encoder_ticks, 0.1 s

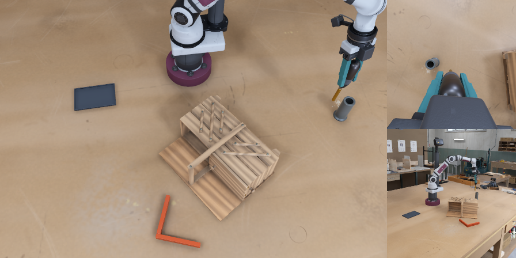R joints -59 37 64 -33 83 18, 300 428 248, 20 6 -98, 33 -95 1, 33. Camera 879 -82 1090, -49 5 -87, 13 99 -1
1379,2469,2779,1677,2990,2253,33

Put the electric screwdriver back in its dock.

1340,2567,2615,1652,3063,2240,0
